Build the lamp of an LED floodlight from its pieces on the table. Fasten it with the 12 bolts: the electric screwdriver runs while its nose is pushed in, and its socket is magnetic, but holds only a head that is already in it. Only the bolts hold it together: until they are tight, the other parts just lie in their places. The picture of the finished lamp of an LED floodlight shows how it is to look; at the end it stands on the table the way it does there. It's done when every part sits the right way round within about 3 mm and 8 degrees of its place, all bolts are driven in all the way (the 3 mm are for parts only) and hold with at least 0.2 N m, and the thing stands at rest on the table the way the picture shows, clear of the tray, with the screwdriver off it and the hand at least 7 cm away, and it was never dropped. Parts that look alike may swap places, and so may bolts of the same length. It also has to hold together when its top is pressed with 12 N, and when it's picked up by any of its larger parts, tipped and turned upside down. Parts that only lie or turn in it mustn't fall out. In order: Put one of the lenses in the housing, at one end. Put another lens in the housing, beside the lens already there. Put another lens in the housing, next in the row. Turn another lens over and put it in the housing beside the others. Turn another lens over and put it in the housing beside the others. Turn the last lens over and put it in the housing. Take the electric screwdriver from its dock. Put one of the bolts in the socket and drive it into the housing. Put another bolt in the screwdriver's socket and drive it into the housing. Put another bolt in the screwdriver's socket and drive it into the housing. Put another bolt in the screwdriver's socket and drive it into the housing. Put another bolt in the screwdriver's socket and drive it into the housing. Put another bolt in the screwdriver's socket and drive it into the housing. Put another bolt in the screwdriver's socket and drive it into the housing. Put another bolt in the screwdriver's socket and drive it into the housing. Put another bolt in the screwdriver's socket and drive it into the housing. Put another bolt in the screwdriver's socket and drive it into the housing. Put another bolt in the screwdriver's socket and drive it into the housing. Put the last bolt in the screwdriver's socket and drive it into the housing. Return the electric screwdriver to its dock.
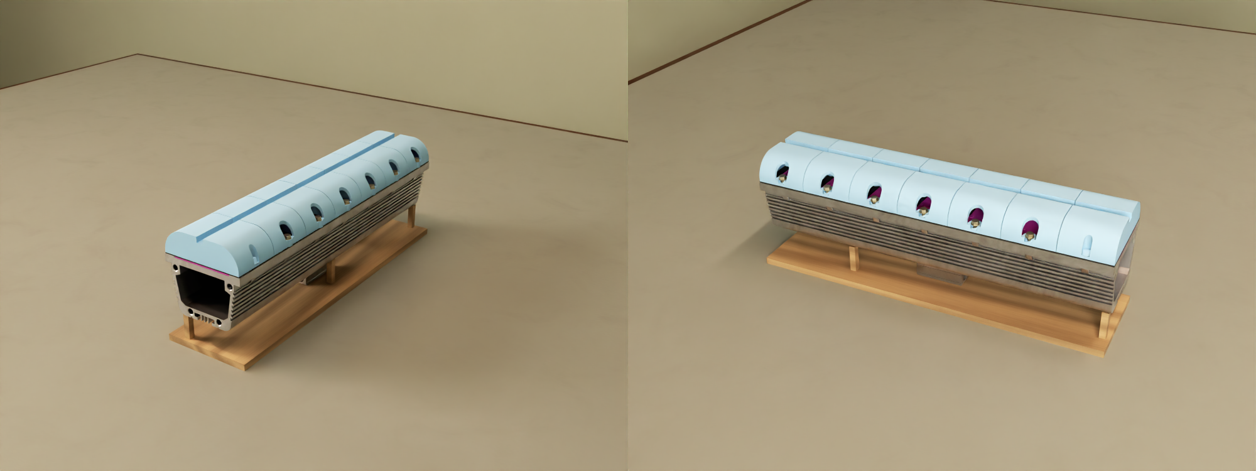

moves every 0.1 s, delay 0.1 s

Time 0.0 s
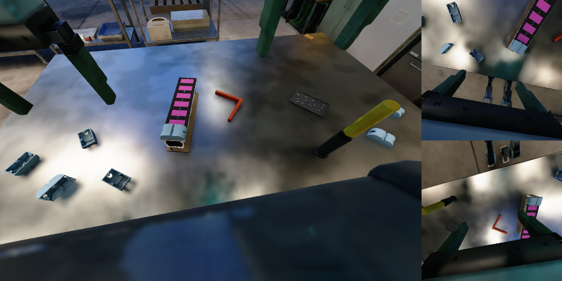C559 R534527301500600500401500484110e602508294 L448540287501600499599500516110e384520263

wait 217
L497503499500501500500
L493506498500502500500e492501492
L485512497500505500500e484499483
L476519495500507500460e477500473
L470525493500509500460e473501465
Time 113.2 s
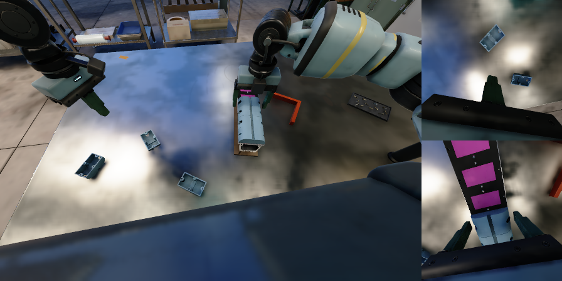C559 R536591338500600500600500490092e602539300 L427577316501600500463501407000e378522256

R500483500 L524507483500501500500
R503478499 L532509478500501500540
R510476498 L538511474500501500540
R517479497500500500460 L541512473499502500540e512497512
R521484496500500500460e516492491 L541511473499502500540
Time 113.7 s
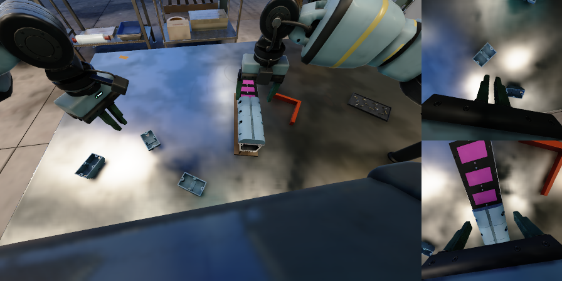C559 R538582337500600500600500490092e604535299 L441581307501600501462501408019e380522259

R520489497500500500460 L541510472500501500532
R514492498500500500460 L540511471500501499500
R508499499500500500460 L539513470
R503500500500500500460 L540511471500501500500
R501500500500500500470 L541510471500502500500
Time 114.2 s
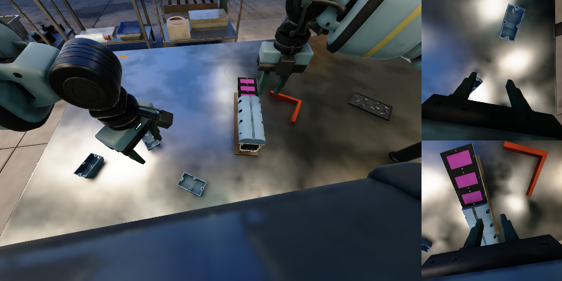C559 R546576336500600500600500490031e611531295 L463587291501600500460500408065e390520268

R500500500 L540509471
L537511474499501499500e534500520
L532514479499501500500
L524516485
R500501500 L513515492500501499500
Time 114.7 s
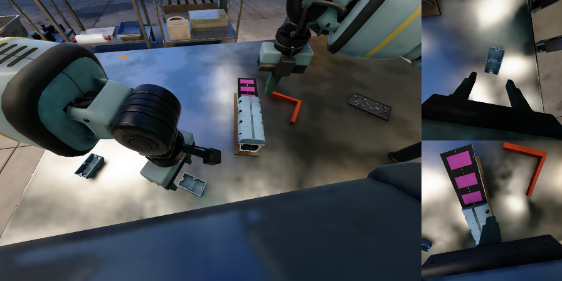C559 R546576336500600500600500490000e611532295 L484593276500600500458500409065e408521279

L505512497
L501508499
L500504501
hold
L500500500
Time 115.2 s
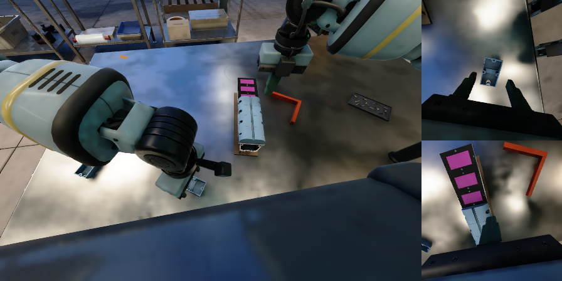C559 R546576336500600500600500490000e611532295 L487599274501600500457500410065e412525282

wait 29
L500501500
L500502500500500501500
L500504500
L501508500500499501500
L501512500500499502500
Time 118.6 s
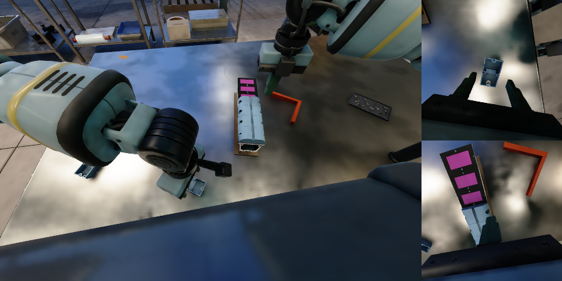C559 R546576336500600500600500490000e611532295 L487600274500600500457500410065e413525282

L501514500
L501515501
L500514501
L500512501
L500508501
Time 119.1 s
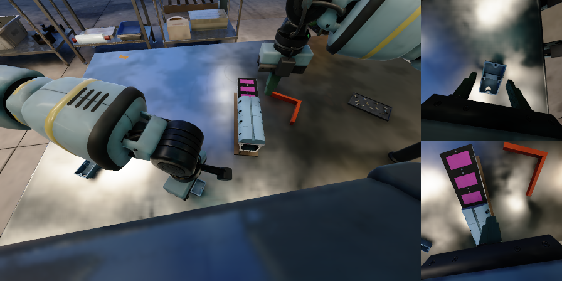C559 R546576336500600500600500490000e611532295 L488607274498600499458499409065e415530284

L500505500
L500503499
hold
L500500500
L500500500500500500460
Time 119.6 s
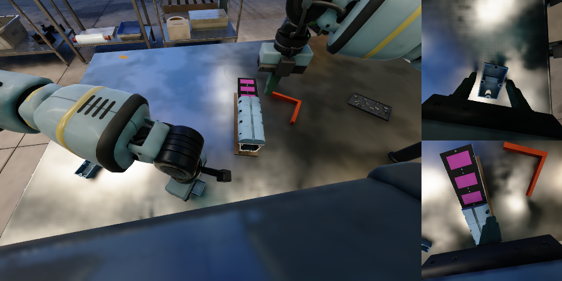C559 R546576336500600500600500490000e611532295 L488610274498600500458499409065e416532284

L500500500500500500460
L500500500500500500460
L500500500500500500460
L500500500500500500490
L500500500500500500490
L500500500500500500490
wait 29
R499499499498500502500 L500497500
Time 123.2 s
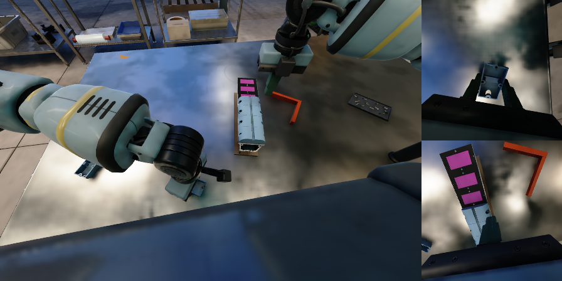C559 R546576336500600500600500490000e611532295 L488610274498600500458499409043e416532284

R498498498495499504500 L500494500
R495496498491499508500 L500488500e500489498
R492494497487498512540e498506502 L501481501501501499500
R490492496483497516540 L503474505505504497500e494482495
R489492495479497519540e494515505 L504470508509506494500
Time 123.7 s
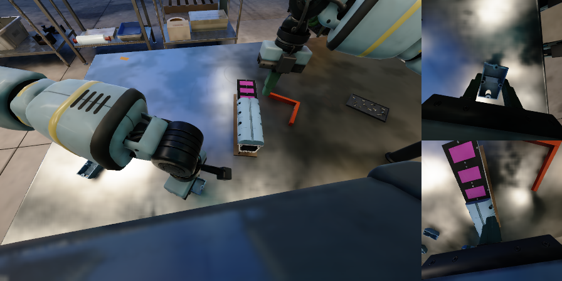C559 R544575335488599488599511492000e611534296 L488606275499600501457500410043e415529283

R487486497479497521540 L509465514515509490500e485478490
R488491495478497520540 L511467516519513487500
R488485496480497521540e489511505 L513463519523515486500
R488487497480497521540 L514464517525515485500
R489488497480498520540 L516468518526514486500
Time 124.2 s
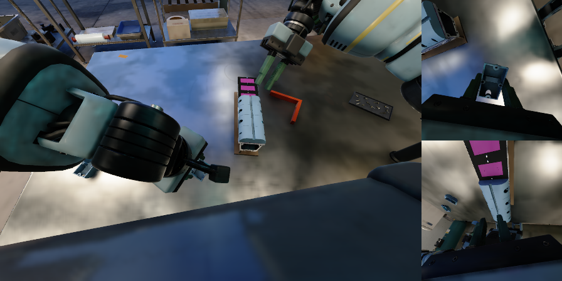C559 R538568333456575451589543487031e606541298 L493586282520594528444535425043e407518278

R490490497480498519540 L517473521527513487500
R491489497484499517538 L519477525529512489500
R492493496488499513500 L521483528530511490500
R496496495493499507500 L523488530530510490500
R498500497497500503500 L524492532531508491500
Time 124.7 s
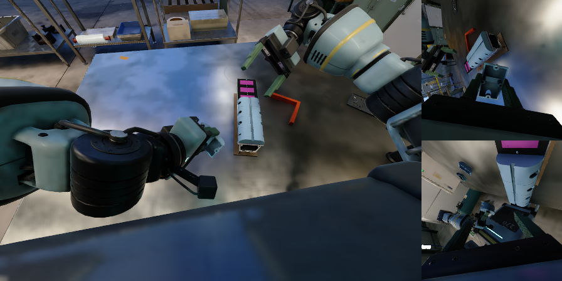C559 R533563331439538431571564472098e600550301 L502573295550561561443577470043e401523276

L525494532532506491500
R500501499 L525494531532505492500
L525494530532504492500e517542508
Re501500501 L525495530532502492500
L524495529531500493500
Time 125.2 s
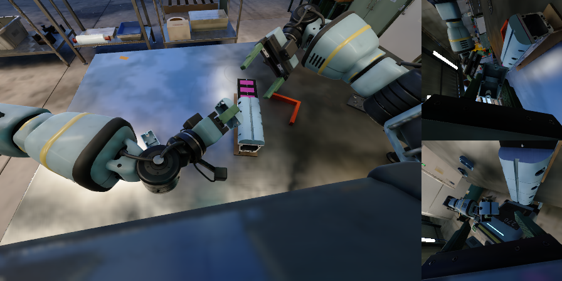C559 R532562330438535430569566471098e601551300 L516568312564510576456586526043e407544280

L522494527528499494500
L518496522522499495500e525522504
L514495518515499496500
L509497513508499498500
L505498508
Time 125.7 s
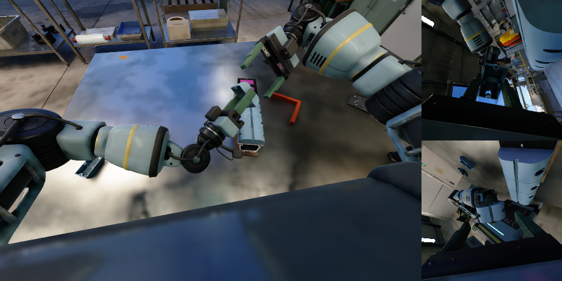C559 R532562330438535430570566471098e601550300 L527565325563469571464570562043e419559283

hold
L500499501
hold
L500500500
hold
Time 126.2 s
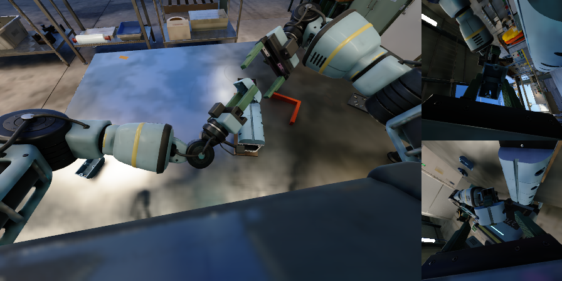C559 R532562330438535430570566471098e601550300 L528564327562467571464568564043e421559283

L500500500501500500500
hold
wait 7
R499500499
R497501498500501500500
R495504496
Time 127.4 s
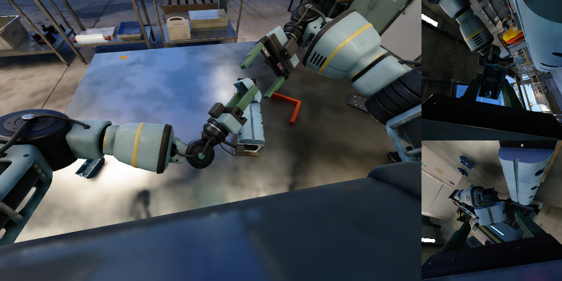C559 R532562330438535430570566471098e601550300 L528564327562466571464568564043e421559283

R491506493500502501500
R489507491
R490506491500501500500
R493504492
R496502495
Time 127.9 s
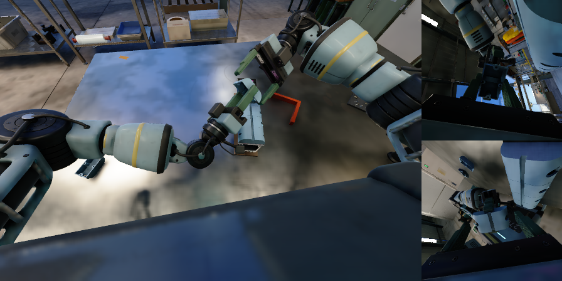C559 R527565326436534431568566469098e603553299 L528564327562466571464568564043e421559283

R498501497
hold
hold
R500500500500500500460
R500500500500500500460
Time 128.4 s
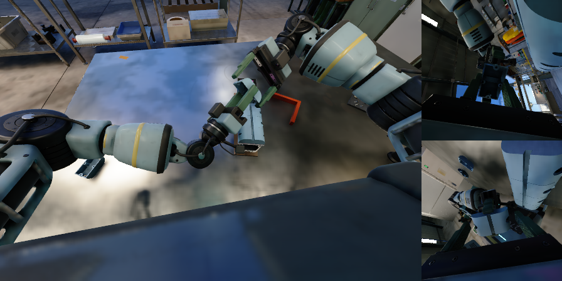C559 R526566324436534432568566469098e604553298 L528564327562466571464568564043e421559283

R500500500500500500460
R500500500500500500490
R500500500500500500490
R500500500500500500490
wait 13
L500500500500500500523
hold
hold
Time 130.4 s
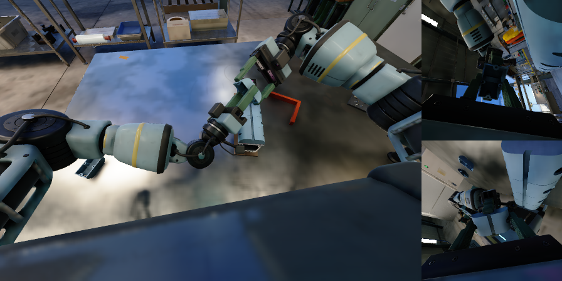C559 R526566324436534432568566469076e604553298 L528564327562466571464568564044e421559283

hold
hold
R501500502 L498501498
R502499504 L495502495
R504500507503500496500 L490505491498500499500
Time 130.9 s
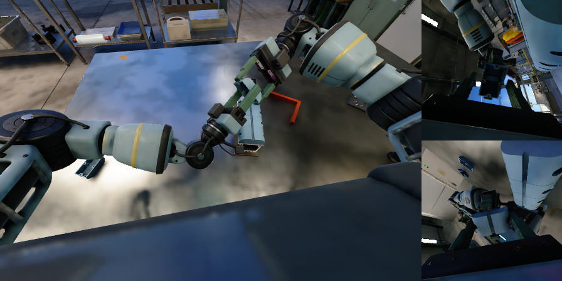C559 R526566325436534432568566469076e603553298 L527565326562466571464568564066e420559283

R506501511507501492500 L484508485496500499500e485502495
R506505514512501488500 L479509483491502497500
R506510516516501483500 L475509486484504494460
R507512519519501479500 L472508490475505492460e466495487
R507512521521502478500 L471505494468505490460
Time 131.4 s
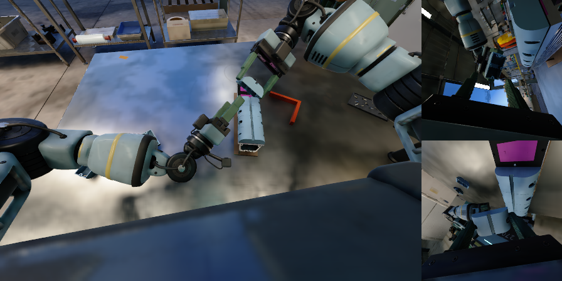C559 R530569332445560442581554480076e602547300 L517569319563476574471581550053e410560279

R507512522522502478500 L471503495465504488460e465482484
R508511522522502478500 L470502495464502487468
R508511522522503478500 L469504494464499488500e468477481
R507511522522503478500 L469505493464497488500
R506511520520502481500 L469504493464494488500
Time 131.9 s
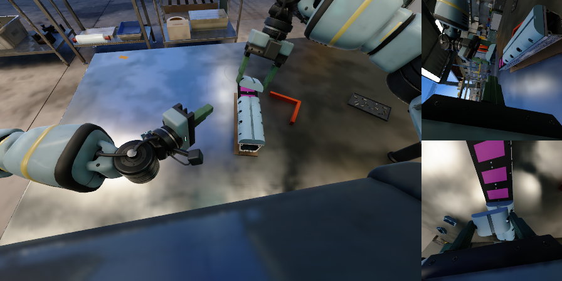C559 R534575344477594476597521491076e599536302 L500571316564513576494599488000e391551270

R505512517517502484500 L468505494464492489500e476470481
R505512513512501488500e495494501 L469504494464490489500
R504512507507501493500 L469504494465487490500
R502511503504500497500 L468504494466484491500
R502510500501500499500 L467506493466482492500
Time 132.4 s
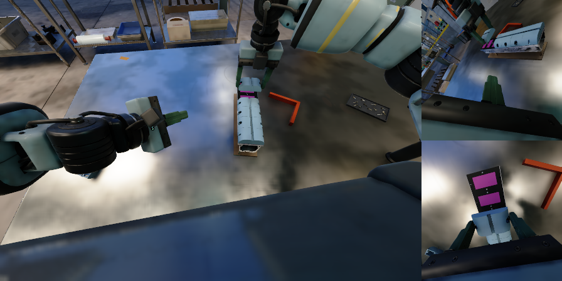C559 R536583352500600500600500491076e596533303 L483574313557548567522569431000e378537259

R501503500 L467504493467480493500
L466505492468479494500
L466505493470477495500
L466505493471475497500e496487490
L466505492472473498500
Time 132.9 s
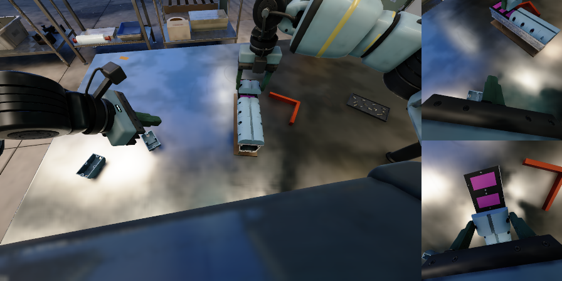C559 R537584352500600500600500491076e596534303 L464576308541577549560517422000e372527250

L467505491473472500500
L466503491475470502500e501489497
Re500497500 L465502490476469504500
L465501489478469505500
L465501489480468507500
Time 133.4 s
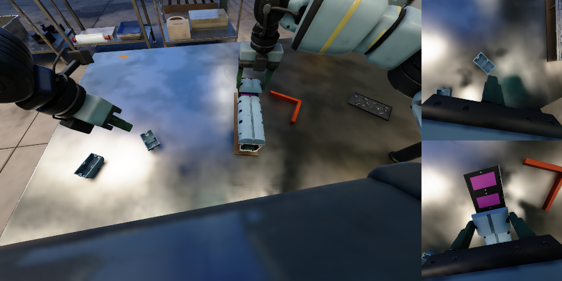C559 R537582351500600500600500491076e596533303 L446576303519595523593490465000e372520246

L467502490482470508500
L472501492485474508500
L480500495489481506500e504492502
L488499497494489504500
L494499498497495503500
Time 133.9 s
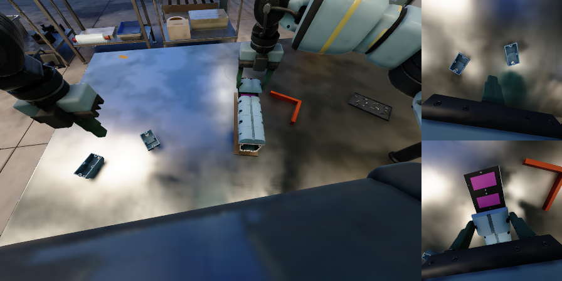C559 R537582351500600500600500491076e596532302 L432576298502600501599498512000e373516246

hold
L499500500
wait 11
R500501500
R500504499
R500507497
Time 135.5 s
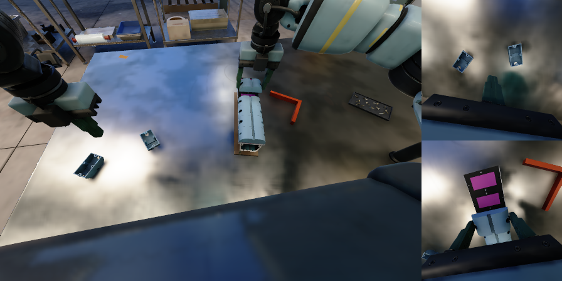C559 R537582351500600500600500491076e596532303 L430576298500600500599500515000e373515247

R500511496501500500500
R500514496
R500512496
R500508498
R500506499
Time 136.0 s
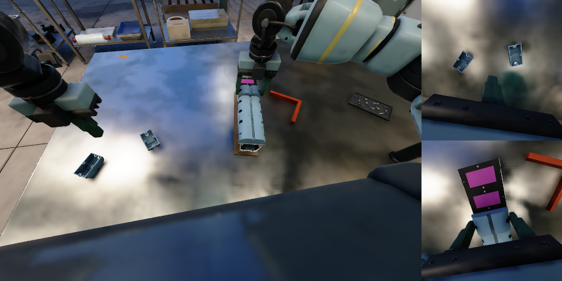C559 R537588349500600501600500491076e598535302 L430576298500600500599500515000e373515247

R500505499
R501503500
R501502500
hold
R500502500
hold
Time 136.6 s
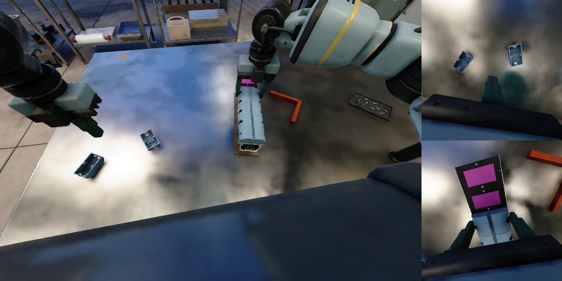C559 R537590349500600501600500491076e598535302 L430576298500600500599500515000e373515247

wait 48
R500502500500500500516
hold
hold
hold
L501501500
R500497500 L503503503500497500500
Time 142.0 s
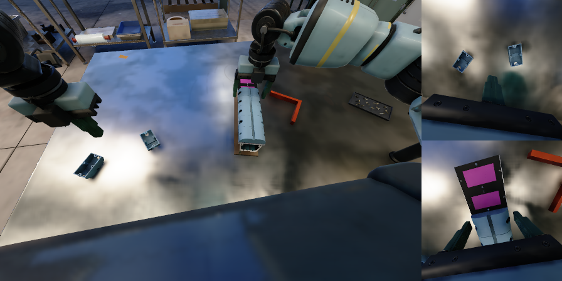C559 R537590349500600501600500491092e598536302 L430576298500600500599500515000e373515247

R501494500 L507507507500494500500
R501488500 L513514512500489500500
R500484500 L519521517500484500540
R502480497 L525525521500480500540
R507480492 L527526522501478500540
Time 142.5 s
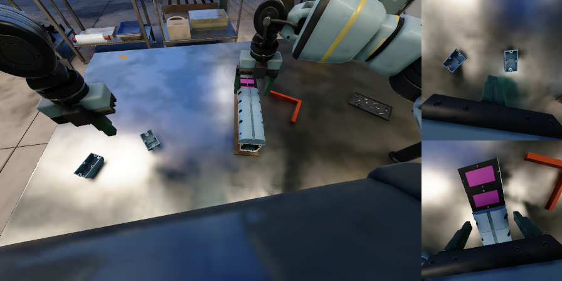C559 R537586349500600501600500491092e598534302 L436582303500600499595500531006e378516254

R513482484 L523526519501480500540
R518485478499500500460 L517525515500484499531e517508520
R517489477499500500460 L511522510500490499500
R514494480499500500460 L507517505501495500500
R509498486499500500460 L503511502
